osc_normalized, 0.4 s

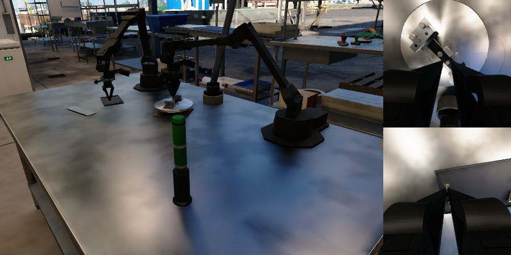R 387 -334 34, -1 1 -100, -36 -93 -1, 3. L 222 -25 88, -3 3 -100, -21 -98 -2, 13. Camera 915 945 438, -58 -71 -40, -77 64 -3

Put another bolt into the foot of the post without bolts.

[0.033, 0.145, 0.037, 0.071, 0.093, -0.418, 1.00, 0.375, 0.093, 0.300, -0.029, -0.023, -0.039, 0.47]
